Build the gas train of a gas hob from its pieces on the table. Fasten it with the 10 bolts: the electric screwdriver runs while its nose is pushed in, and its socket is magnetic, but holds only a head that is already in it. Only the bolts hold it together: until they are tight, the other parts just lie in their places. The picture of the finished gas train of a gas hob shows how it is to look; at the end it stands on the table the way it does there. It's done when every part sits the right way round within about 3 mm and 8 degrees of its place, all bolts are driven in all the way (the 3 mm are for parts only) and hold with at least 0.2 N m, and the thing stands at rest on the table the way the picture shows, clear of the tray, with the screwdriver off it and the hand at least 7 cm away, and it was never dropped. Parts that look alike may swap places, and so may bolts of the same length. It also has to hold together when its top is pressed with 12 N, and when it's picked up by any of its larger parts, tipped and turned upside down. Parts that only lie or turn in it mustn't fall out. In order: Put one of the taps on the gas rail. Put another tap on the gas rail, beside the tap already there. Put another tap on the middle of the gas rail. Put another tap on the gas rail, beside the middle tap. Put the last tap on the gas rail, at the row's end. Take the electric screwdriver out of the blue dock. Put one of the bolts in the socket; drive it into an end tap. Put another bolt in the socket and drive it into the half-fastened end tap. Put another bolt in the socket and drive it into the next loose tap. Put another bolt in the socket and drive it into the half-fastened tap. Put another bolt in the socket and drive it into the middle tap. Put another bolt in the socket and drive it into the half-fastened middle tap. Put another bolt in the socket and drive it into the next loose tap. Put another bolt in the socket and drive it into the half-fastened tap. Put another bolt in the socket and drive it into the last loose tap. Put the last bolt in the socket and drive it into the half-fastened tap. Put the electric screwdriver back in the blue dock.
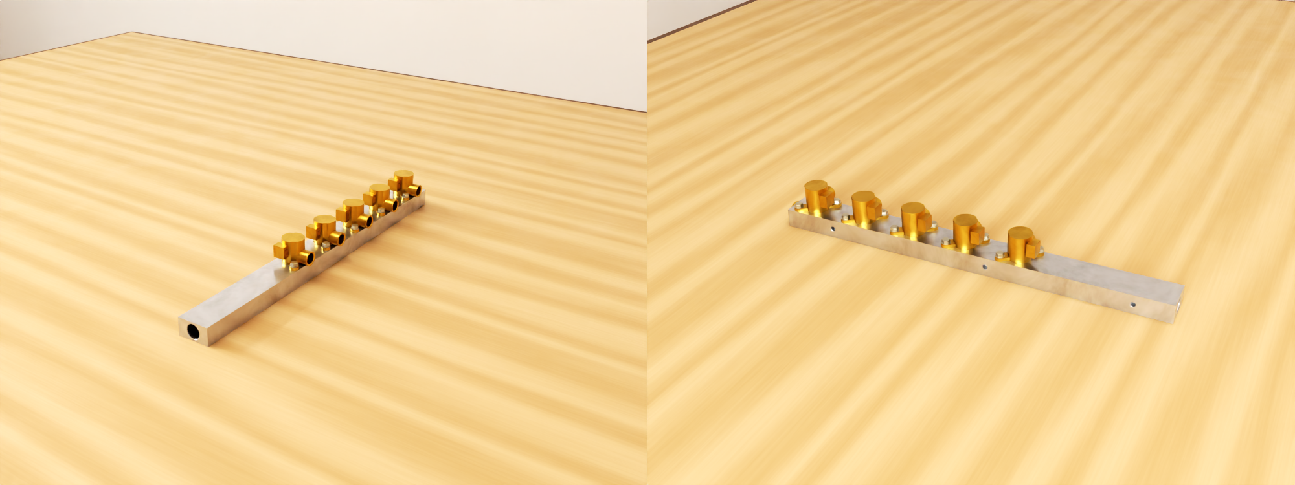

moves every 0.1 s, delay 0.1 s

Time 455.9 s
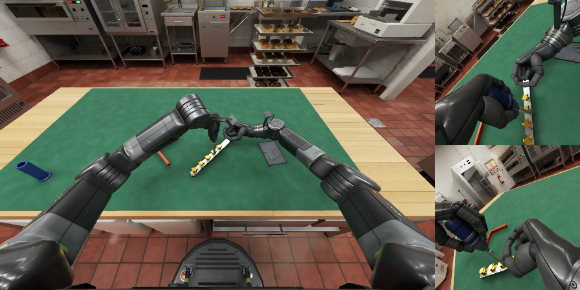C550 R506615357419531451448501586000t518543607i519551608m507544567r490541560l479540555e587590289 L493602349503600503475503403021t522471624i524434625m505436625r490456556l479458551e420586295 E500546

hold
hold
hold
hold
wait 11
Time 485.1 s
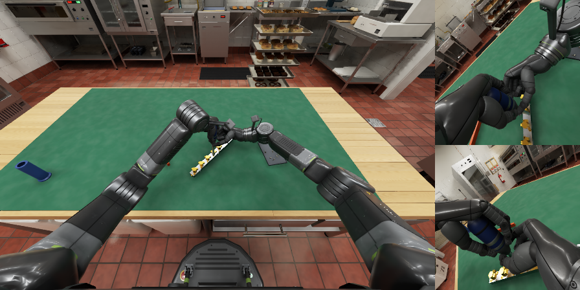C550 R493615351419531451448501586007t515531623i516561624m506543570r490540562l479539556e586592288 L493607351504600502475503403022t519472624i523436625m506435625r490456556l479458551e430601288 E500546

Rm500500497r500500497l500500498
Ri505473487m500500497r500500497l500500498
Rm500500497l500501498
Rm500500497r500501498l500501498
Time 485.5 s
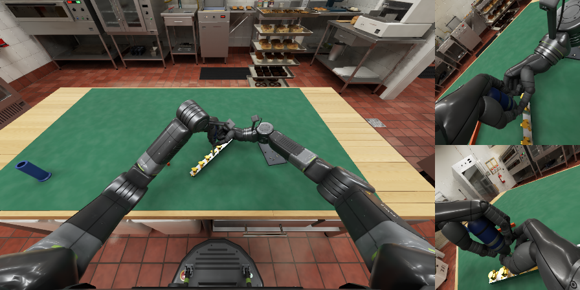C550 R493614351419532451448501586007t515530623i516561624m506543567r490540559l479540554e586592288 L493607351504600502475503403022t519472624i523436625m506435625r490456556l479458551e430601288 E500546

Rm500500497
R500498500m500501498r500501498l500501499
Rr499501499l500501499
Rm500501499
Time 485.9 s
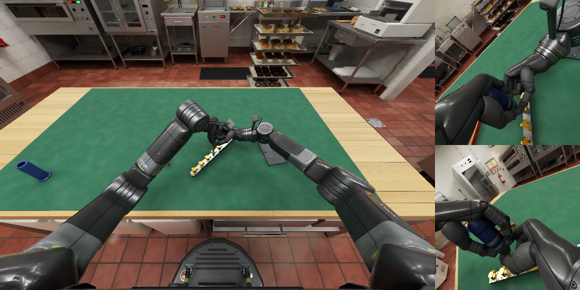C550 R493614351419532451448501586007t515530623i516561624m506545563r490542556l478542551e586592288 L493607351504600502475503403022t519472624i524436625m506435625r490456556l479458551e430601288 E500546

Rr500501499l500501499
R500498499r500502499
hold
Re497506497
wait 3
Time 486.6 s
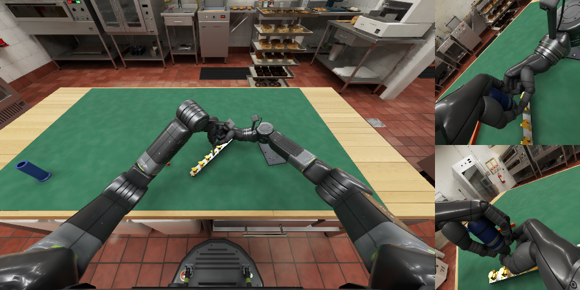C550 R493614351419532451448501586007t515531623i516561624m506545563r490543556l478542551e585594288 L493607351504600502475503403022t519472624i523436625m506435625r490456556l479458551e430601288 E500546

hold
L499499499
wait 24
L499501499
R500499500 L500505499e495499499
R500500500 L500508498
